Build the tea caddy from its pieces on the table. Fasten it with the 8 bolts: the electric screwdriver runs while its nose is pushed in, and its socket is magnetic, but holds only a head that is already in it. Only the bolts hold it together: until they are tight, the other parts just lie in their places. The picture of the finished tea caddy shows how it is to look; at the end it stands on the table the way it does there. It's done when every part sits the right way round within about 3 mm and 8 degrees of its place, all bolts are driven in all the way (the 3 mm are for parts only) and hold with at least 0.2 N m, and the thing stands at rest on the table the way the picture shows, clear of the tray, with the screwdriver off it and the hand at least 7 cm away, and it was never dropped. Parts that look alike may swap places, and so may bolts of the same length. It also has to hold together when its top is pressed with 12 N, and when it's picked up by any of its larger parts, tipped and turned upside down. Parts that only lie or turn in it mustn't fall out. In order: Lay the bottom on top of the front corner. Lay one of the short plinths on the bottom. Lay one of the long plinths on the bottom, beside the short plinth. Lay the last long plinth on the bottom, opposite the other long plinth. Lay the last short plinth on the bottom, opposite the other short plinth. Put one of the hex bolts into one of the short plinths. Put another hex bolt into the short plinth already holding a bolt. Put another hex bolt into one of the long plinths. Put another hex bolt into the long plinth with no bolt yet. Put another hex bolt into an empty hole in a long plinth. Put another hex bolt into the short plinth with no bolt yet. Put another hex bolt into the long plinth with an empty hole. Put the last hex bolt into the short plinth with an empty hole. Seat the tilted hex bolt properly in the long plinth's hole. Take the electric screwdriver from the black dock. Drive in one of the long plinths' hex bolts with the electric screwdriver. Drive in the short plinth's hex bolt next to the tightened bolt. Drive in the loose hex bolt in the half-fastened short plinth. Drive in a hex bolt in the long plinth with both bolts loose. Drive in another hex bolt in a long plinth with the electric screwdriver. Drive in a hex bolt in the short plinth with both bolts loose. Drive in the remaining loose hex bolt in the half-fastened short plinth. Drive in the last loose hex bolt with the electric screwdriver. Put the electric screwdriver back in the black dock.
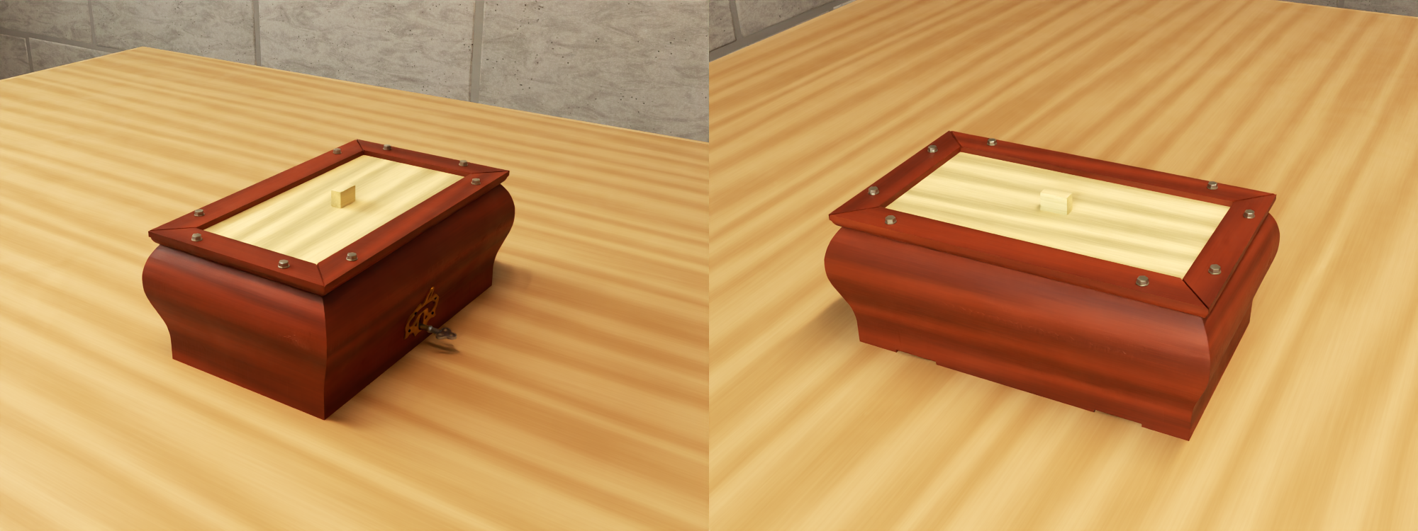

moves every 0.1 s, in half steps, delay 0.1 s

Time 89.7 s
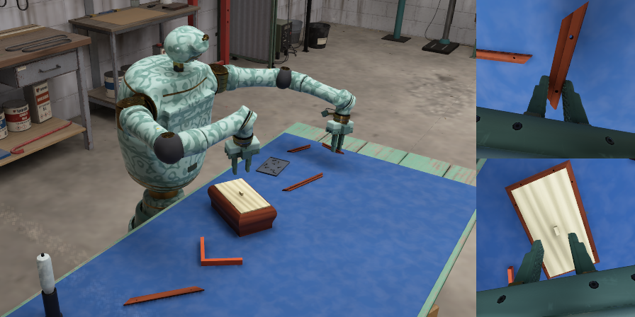C527 R509726667498598522594495533036e453678609 L606749759492599486585515551020e552687808

R494474500538530510500 L437426435473514516500
R496484499538528510500 L439424434472512514500
R497492500540528508500 L434422435472512514500
R497496500540528508500 L433426437472512514500
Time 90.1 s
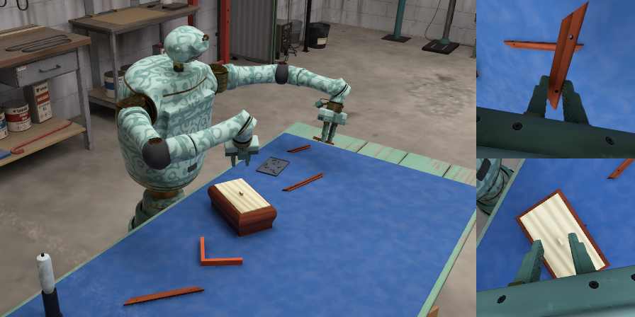C527 R508720666498587550599496510036e445682605 L593733746480593468587532538020e550684812

R496494499540530508500 L433430434469512514500e497488506
R497492497541530510500 L432436430468512513500
R499492496544532510500 L429444427465512513500
R500490494547532510500 L426462427465512513500
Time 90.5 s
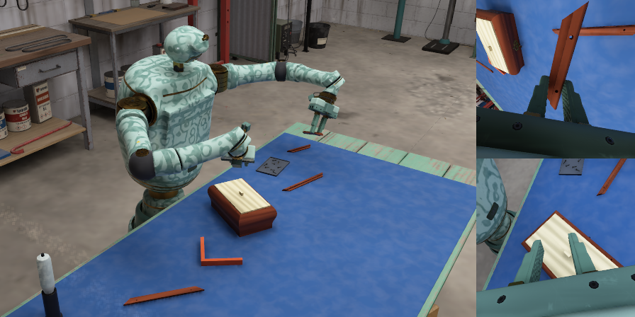C527 R508718666507568573599503487036e435690602 L578718731468581451586546521020e550681813

R500490494547534510500 L422476426463512512500
R501490493547534510500 L422486426462510510500
R500488492547534510500e443550506 L423490424460510512500
R501488490548534511500e444566515 L425488426460510512500
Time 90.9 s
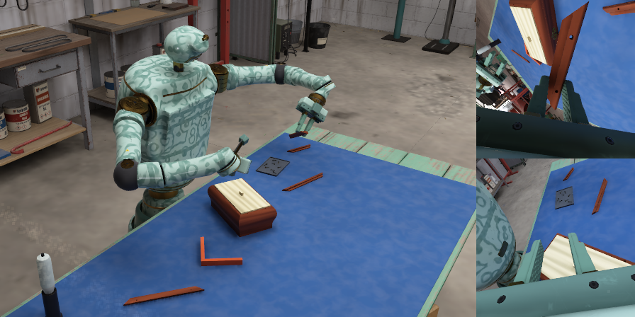C527 R508717664524541588592519466036e423698601 L562712716457563435583556501020e550685813

R503490491547534510500e446568520 L425488428462508510500
R503492491544532510500e449564526 L426490430460506509500
R507492499540528508500e462556527 L427490431460504509500
R514494511531522505500e480550526 L427492431460504509500e496578465
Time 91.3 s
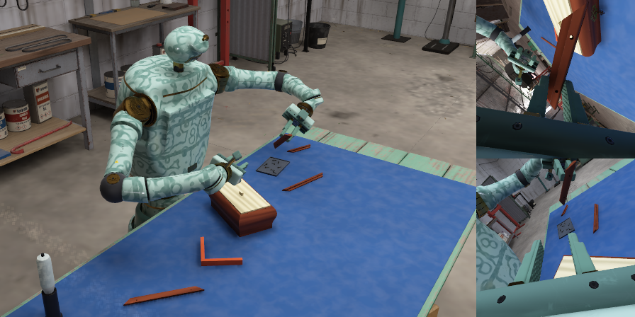C527 R508715662544513589580539454036e412711605 L546710700449540424578559479020e550693810

R520496528520514503500e503548525 L430492431462504507500e488596455
R526498542510506501500e523548528 L432492433462502507500
R529498548504502501500e534540525 L439492442465500507500e478580453
R529500548 L452496455472498506500
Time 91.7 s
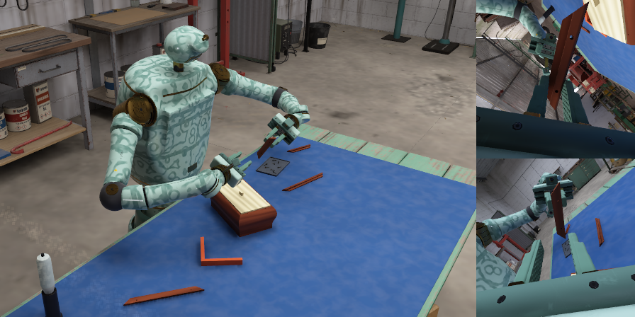C527 R513714667554500584573550453036e411722611 L531708685445515418574555460020e549710800

R523500539 L467496468482498504500
R514498525 L484498482
R507498513 L494500492497500500500
hold
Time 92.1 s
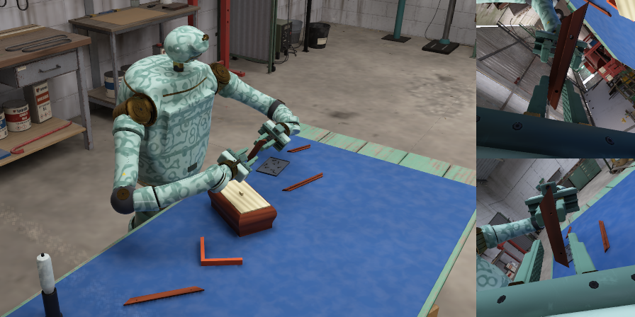C527 R518714675554500584573550453036e418726613 L523708678445501417572551453020e546720794

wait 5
L499498501
hold
hold
hold
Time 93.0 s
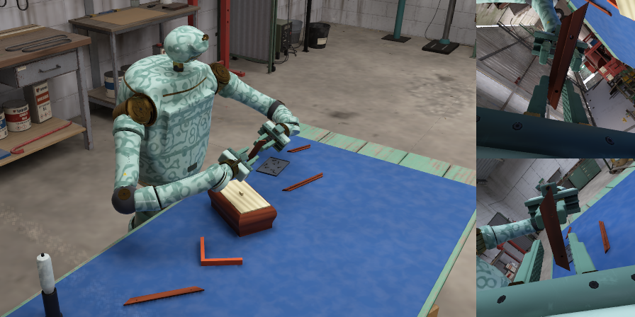C527 R518714675554500584573550453036e418726613 L523708677445500417572550452020e545720793

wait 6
R500498503
R500498506
R504498510
R509500517
R509500517
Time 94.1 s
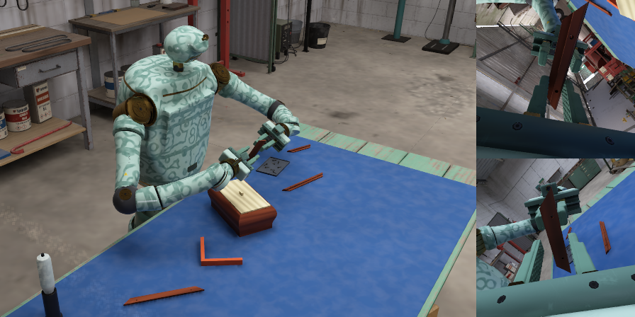C527 R519714677554500584573550453036e419726614 L523708677445500417572550452020e545720793

R506498511
R503498506
hold
hold
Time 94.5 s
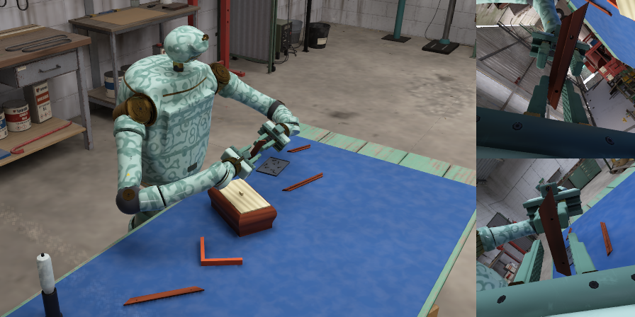C527 R520714679554500584573550453036e421727614 L523708677445500417572550452020e545720793

R499500501500502500479
hold
R500498500500500500500
hold
R499498501
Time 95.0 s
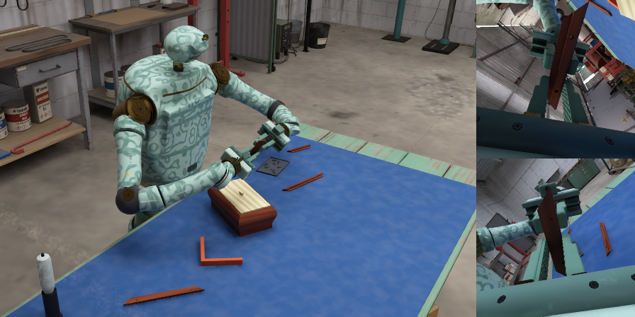C527 R520714679555500583572550453020e421727614 L523708677445500417572550452020e545720793

R497498500500500500492
hold
hold
hold
R499498501
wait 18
L500500500500500500514
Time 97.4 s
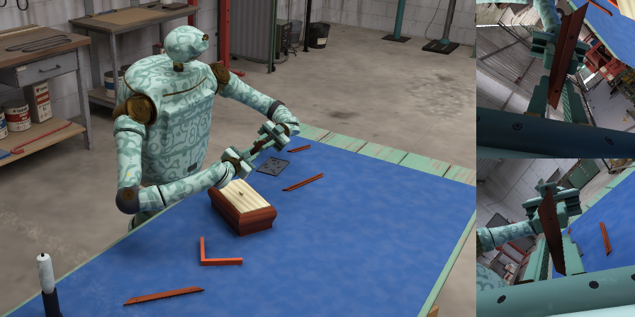C527 R520714679555500583572550452020e421726614 L523708677445500417572551452020e545720793

hold
hold
hold
R497500497 L501498504
R493500490 L507500513
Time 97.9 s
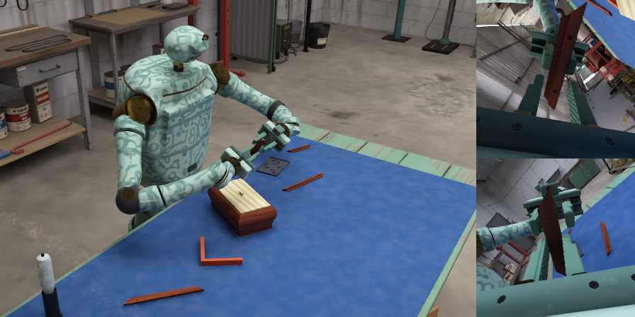C527 R520714679555500584572550453020e421726614 L523708677445500417572551452034e545720793

R489500483497500500500 L511500523
R486502477494500503500 L517498531e489506523
R490504476487500507500 L520500534504500496500
R501506476477498514500 L519504532513500490500
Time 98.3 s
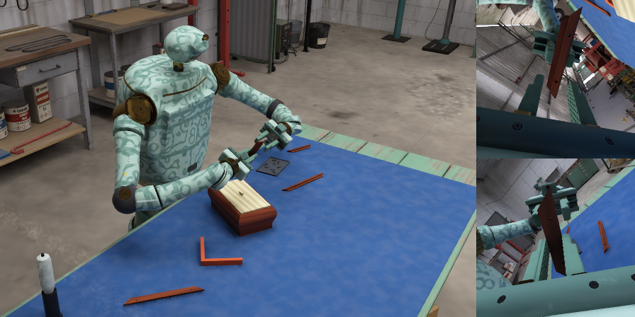C527 R518714676555502583572550451020e418725613 L526708682445500417572551452034e544721797

R508510472465498521500 L520506537524502484500
R511512466456500527500 L526508548535502479500
R508514460451500530500 L532510559542500471500
R505512458448500533500 L536514563546500467500
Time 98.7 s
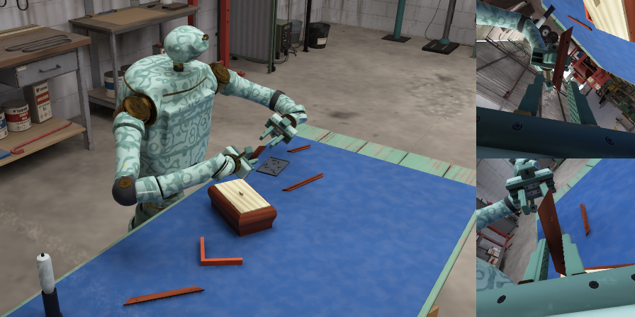C527 R520716669552529580565547440020e422712606 L531709690445521419577550461034e547710805

R507510456448500533500 L537518565551500466500
R507510456448500533500 L537522565552500467500
R505512455448498533500 L539528566552500467500
R505518455449498531500 L539538569551500466500
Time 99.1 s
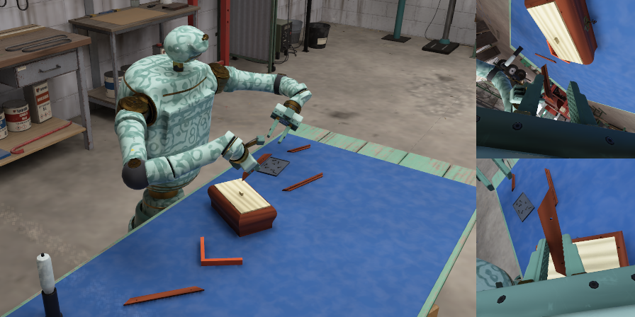C527 R521719660540569561555536424020e432695602 L539713704456561433589540478034e550694810

R503532455449500531500 L539548572551502466500
R501550453448500533500 L539554575552502467500
R503566455452498531500 L539556575551500469500
R503578460455498529500 L539552572549500467500
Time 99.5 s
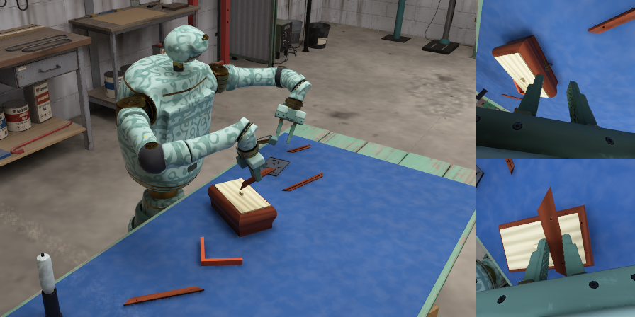C527 R522726649519594529548517414020e445683605 L548723720476589462597522490034e551687811

R503576469463498523500 L536542563546502470500
R501566479476498516500 L530532552538502476500
R497552489487500510500 L521522535528502483500
R496536499494500503500 L510510518515502490500
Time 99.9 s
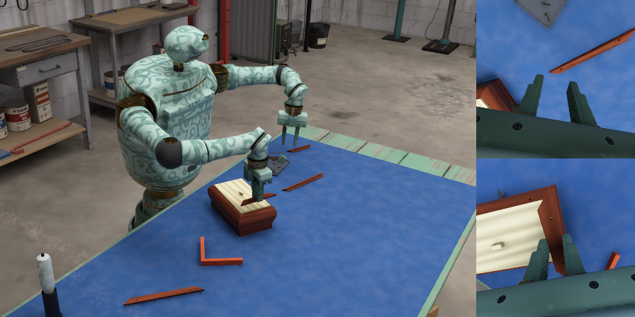C527 R523742641501600503547502412020e456683611 L556732734496600493600503494034e552684809

R497520503 L503504508507500496500
R499508504
hold
hold
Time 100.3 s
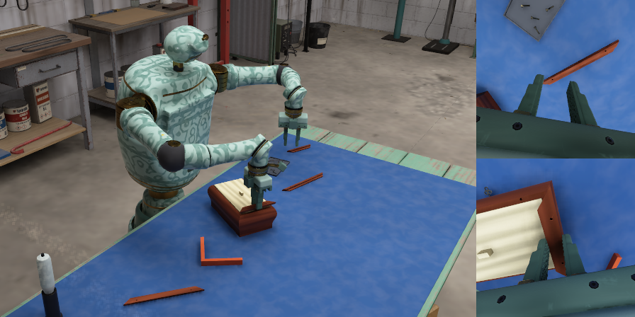C527 R522747641500600501547500412020e456686611 L558733737501600500600499495034e552684808

hold
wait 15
R500500500
R499504499501500501500
R499508499
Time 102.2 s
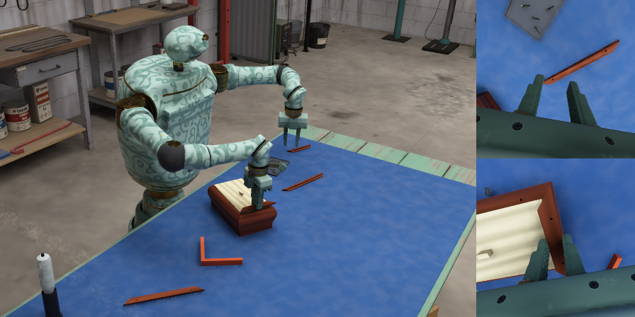C527 R523747641500600501547501412020e456686611 L558733736501600500600499494034e552684808

R499510501
R499508504
R499506504
R497504503
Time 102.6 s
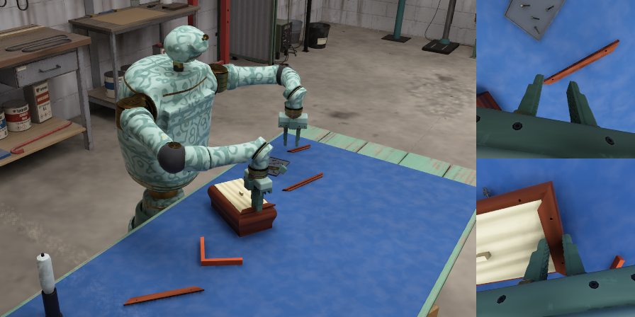C527 R523749641500600501547501412020e457687612 L558733736501600500600499494034e552684808

R496500504
R499500504
R500502503
hold
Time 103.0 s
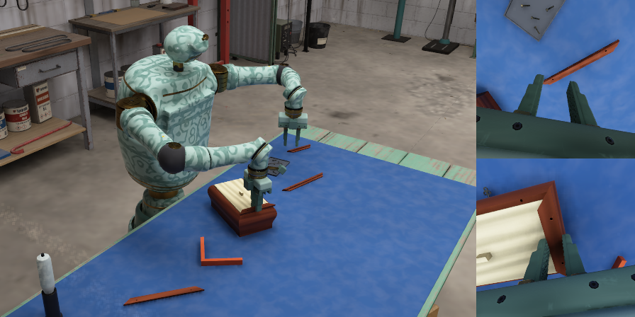C527 R522750642500600501547501412020e457687612 L558733736501600500600499494034e552684808

hold
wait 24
R500500500499500501515
R500500500499500501505
hold
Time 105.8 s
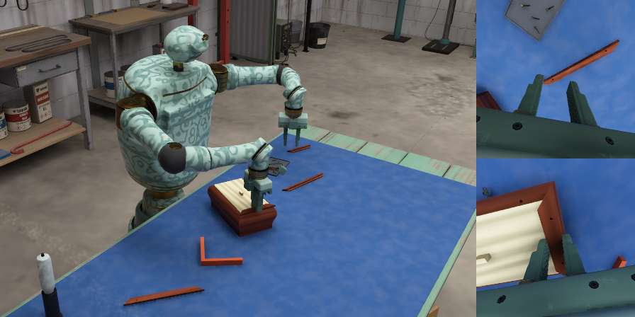C527 R522750642499600501547501412020e457688612 L558733736501600500600499494034e552684808

R497498500
hold
hold
hold
R499494501
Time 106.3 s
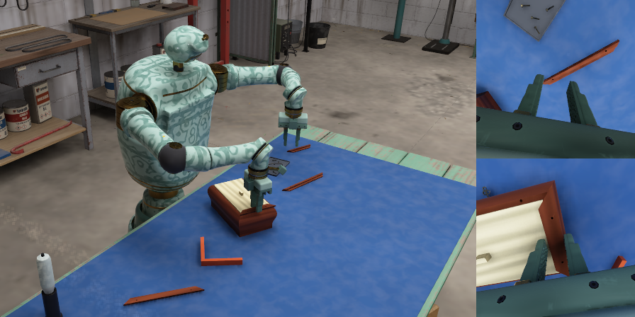C527 R522750642499600501547501412025e457687612 L558733736501600500600499494034e552684808

R499486501
R497480497
R493478493500500500506
R484484482
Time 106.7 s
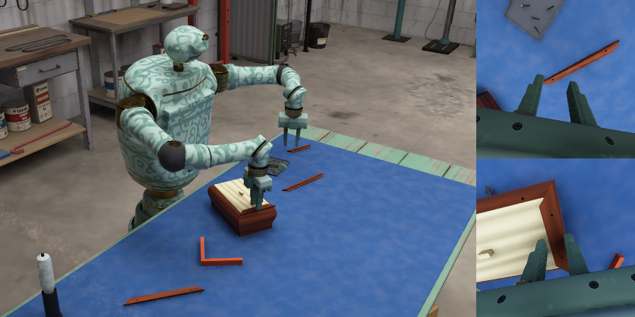C527 R522747642499600501547501412028e457686612 L558734736501600500600499494034e552684808

R470492465500502500500
R456496445500504500500
R444496431500504500500
R439498423500504500500
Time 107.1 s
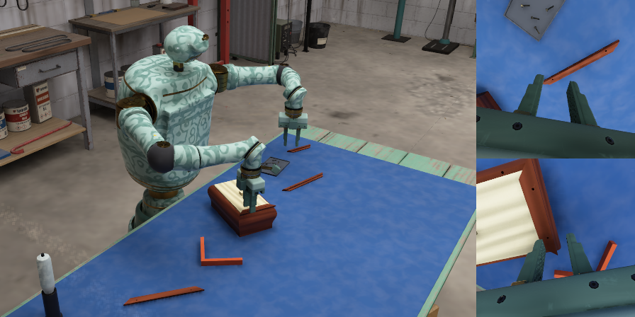C527 R515745632499600501546501411031e449685607 L558734736501600500600499494034e552684808

R437500421500506500500
R437500421500506500500
R439500420500504500500
R440500421499504501500
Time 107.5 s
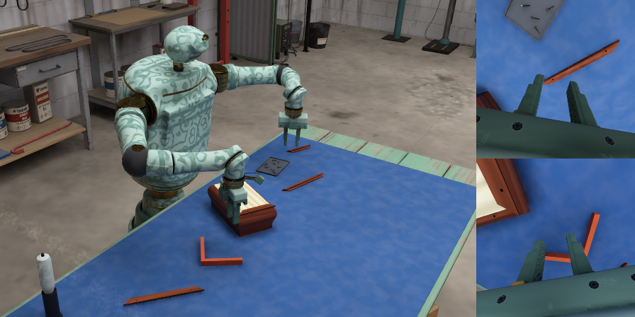C527 R501745615500600501542501409031e432685601 L558733736501600500600499494034e552684808

R439500423499506501500
R437500427
R434500424500504500500
R436504426500506500500
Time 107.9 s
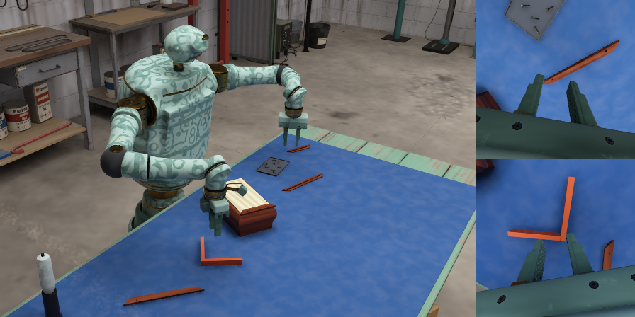C527 R487746598500600501540501408031e417685599 L558733736501600500600499494034e552684808

R436512426499506501500
R434524424499506501500
R436532423
R437542421499504499500
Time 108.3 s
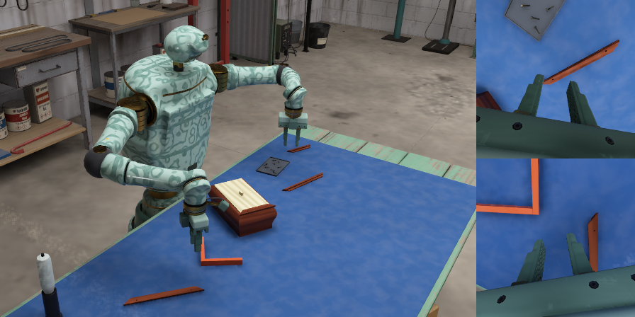C527 R473750581499600501536501407031e405686599 L558733736501600500600499494034e552684808

R439548423499506499500
R441548425
R446546430497504500500e496506501
R456540442497504500500
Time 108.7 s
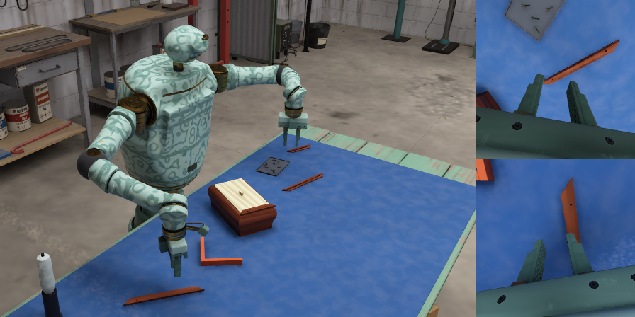C527 R460760565500600501533501406031e399688600 L558733736501600500600499494034e552684808

R467530459
R480524475500502500500
R491516489
R499506499 L500498500
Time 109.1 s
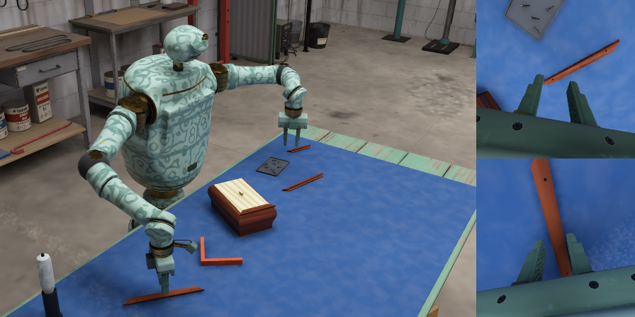C527 R454767556500600501531501405031e400690600 L558733736501600500600499494034e552684808

hold
hold
hold
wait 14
R500502500
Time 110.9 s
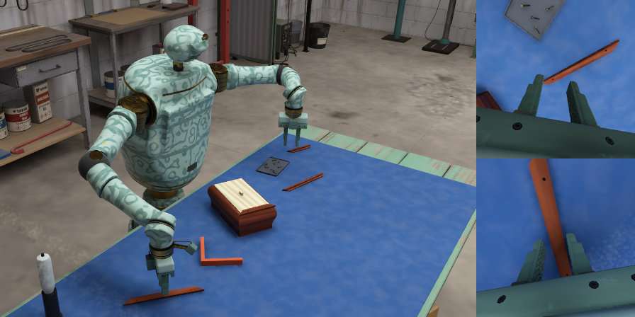C527 R454767557500600501531501405031e400690600 L558733736501600500600499494034e552684808

R500510500
R500516500
R500520500
R499518501
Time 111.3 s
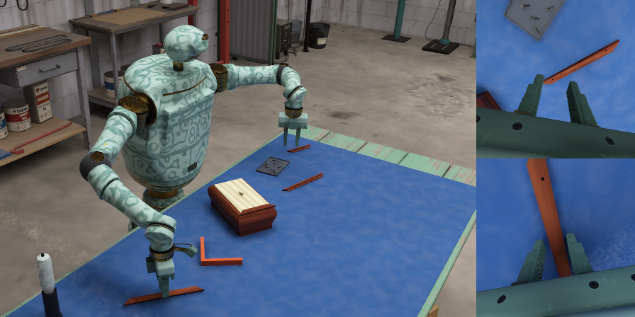C527 R454770556500600501531501405031e401691600 L558733736501600500600499494034e552684808

R499512501
R500506500
hold
hold
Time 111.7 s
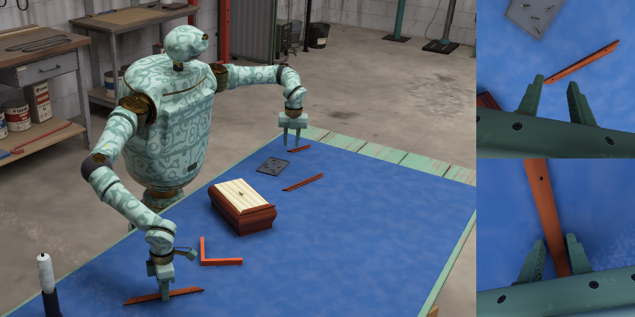C527 R454772556500600501531501405031e401692601 L558733736501600500600499494034e552684808

R499498501500500500497
R499498501500500500509
R500498500500500500497
hold
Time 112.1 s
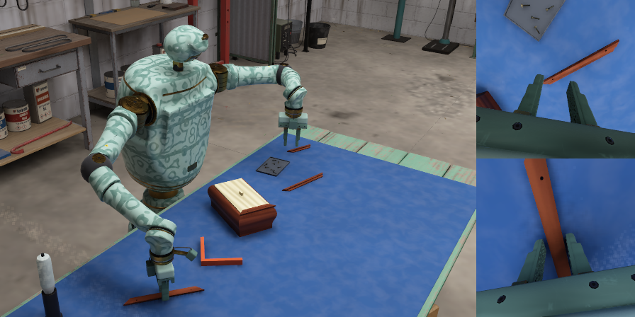C527 R454772556500600501531501405030e401692601 L558733736501600500600499494034e552684808

R500500500500500500497
hold
R499500501499500499497
hold
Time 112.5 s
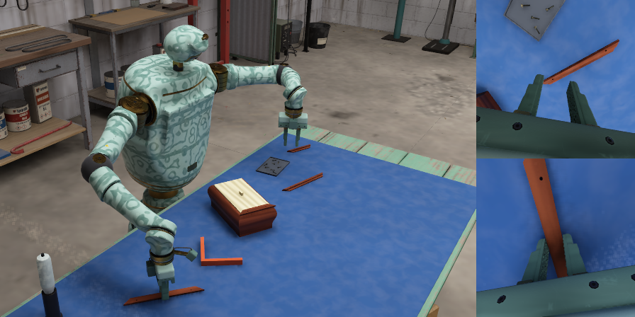C527 R454772556500600501531501405021e402692600 L558733736501600500600499494034e552684808

hold
R500498500
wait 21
R500496500500500500492
R499488501
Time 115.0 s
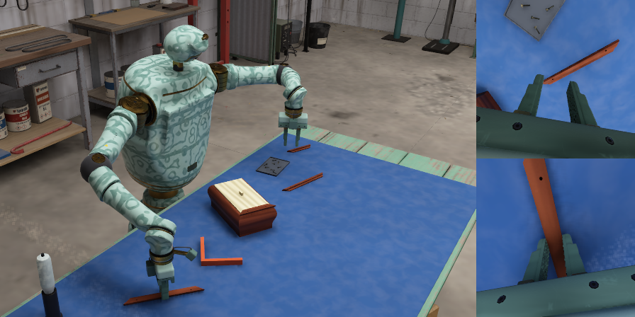C527 R454772556500600500531500405021e401692601 L558733736501600500600499494034e552684808

R499476501
R500458500
R501448499
R501454499
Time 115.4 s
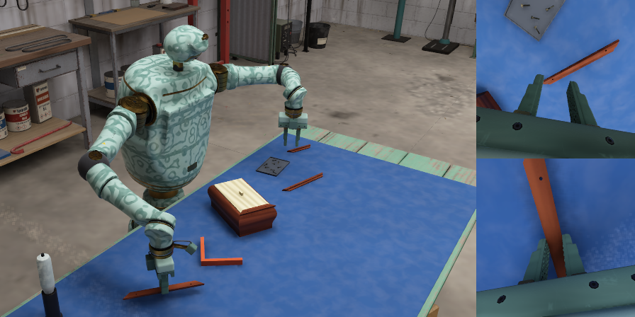C527 R454766556500600500531500405020e399690601 L558733736501600500600499494034e552684808

R500468500
R500480500
R500490503
hold
